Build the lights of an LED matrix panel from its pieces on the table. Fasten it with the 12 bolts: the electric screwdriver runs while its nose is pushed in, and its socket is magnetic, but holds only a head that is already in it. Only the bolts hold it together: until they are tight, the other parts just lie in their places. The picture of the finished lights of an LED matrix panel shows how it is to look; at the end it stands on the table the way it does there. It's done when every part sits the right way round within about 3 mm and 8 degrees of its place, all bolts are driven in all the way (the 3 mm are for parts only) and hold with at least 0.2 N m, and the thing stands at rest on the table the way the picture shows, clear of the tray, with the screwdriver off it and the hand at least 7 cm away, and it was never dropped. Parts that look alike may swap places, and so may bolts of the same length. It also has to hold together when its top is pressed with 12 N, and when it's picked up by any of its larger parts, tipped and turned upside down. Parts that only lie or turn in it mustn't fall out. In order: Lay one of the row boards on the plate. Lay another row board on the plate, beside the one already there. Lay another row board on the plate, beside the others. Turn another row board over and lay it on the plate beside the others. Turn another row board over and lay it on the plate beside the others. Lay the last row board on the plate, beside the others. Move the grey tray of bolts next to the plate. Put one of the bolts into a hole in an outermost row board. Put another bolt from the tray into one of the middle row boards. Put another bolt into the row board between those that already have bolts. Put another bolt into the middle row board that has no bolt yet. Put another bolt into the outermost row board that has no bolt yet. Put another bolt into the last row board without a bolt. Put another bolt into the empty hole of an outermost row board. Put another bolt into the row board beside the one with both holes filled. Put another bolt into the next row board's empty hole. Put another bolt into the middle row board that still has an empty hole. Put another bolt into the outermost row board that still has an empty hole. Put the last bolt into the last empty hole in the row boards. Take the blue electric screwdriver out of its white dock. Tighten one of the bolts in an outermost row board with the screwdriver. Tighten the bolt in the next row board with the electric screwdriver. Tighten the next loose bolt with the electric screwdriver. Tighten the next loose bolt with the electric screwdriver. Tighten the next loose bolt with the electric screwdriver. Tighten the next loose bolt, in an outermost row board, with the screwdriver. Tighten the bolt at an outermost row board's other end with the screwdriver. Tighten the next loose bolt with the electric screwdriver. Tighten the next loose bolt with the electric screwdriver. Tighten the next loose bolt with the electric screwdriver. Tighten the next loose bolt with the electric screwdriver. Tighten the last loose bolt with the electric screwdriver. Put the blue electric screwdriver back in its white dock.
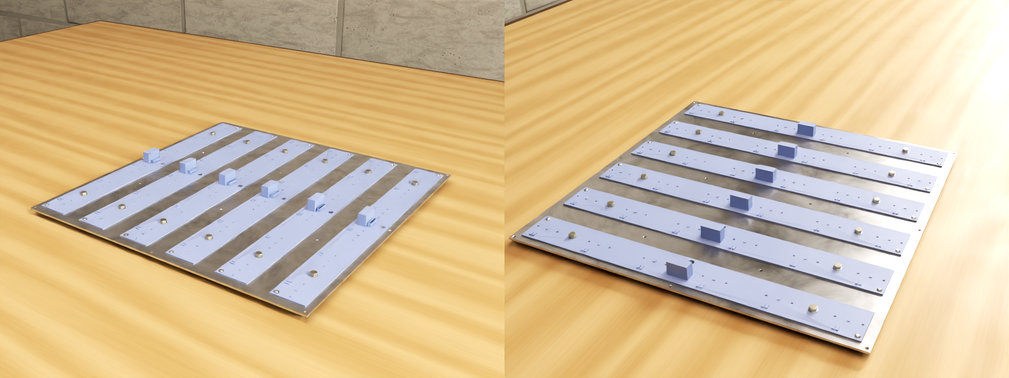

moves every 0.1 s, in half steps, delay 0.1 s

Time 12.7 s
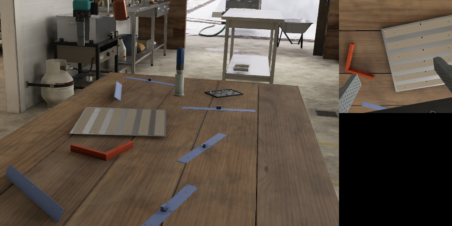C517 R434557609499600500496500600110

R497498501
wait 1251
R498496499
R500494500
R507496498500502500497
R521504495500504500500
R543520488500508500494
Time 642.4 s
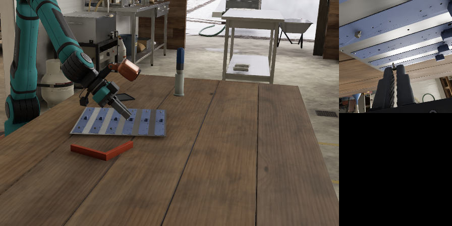C517 R470618612574567492511499599006

R502528488
R500518496
R496508499
hold
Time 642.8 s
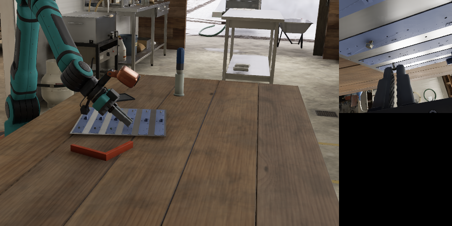C517 R471622609576565491512500599006

hold
hold
hold
R499496502
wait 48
R497498501
R498502499
R496504499
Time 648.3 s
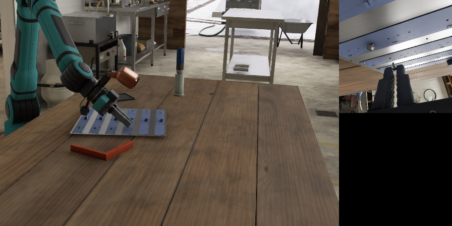C517 R471623609576565491512500599006

R496506499
hold
R497502501
R497500501
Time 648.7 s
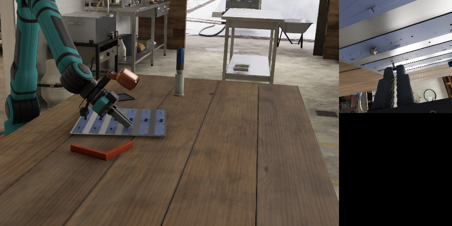C517 R471624609576565491512500599006

R497500501
R499500502
R500500500
R502500501
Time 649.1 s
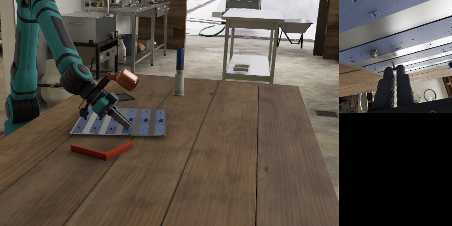C517 R471625609576565491512500599006

R502500501
R502498501
hold
hold
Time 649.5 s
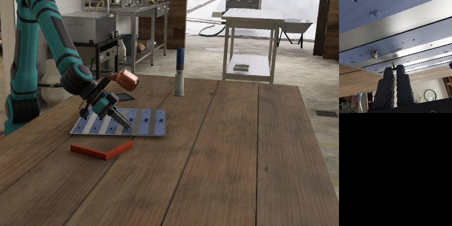C517 R471625609575565491512500599006

R502500501
hold
R501500503
hold
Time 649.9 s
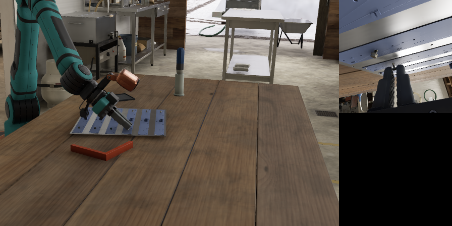C517 R471625608575565491512499599006

hold
hold
hold
hold
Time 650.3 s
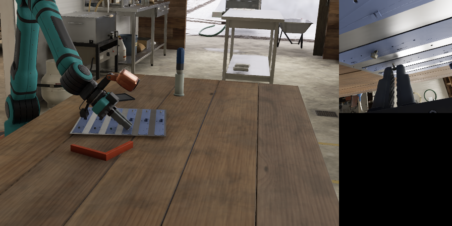C517 R471625609575565491513500599006

hold
hold
hold
hold
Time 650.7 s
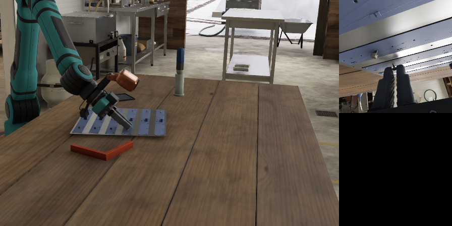C517 R471625609575565491513500599006

hold
hold
hold
hold
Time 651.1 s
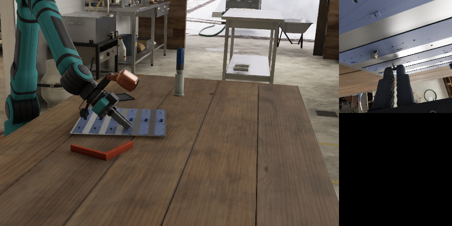C517 R471625609575565491513500599006

hold
hold
hold
hold
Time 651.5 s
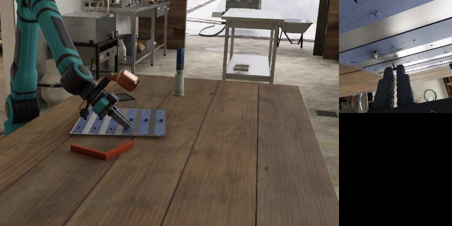C517 R471625609575565491513500599006

hold
hold
hold
hold
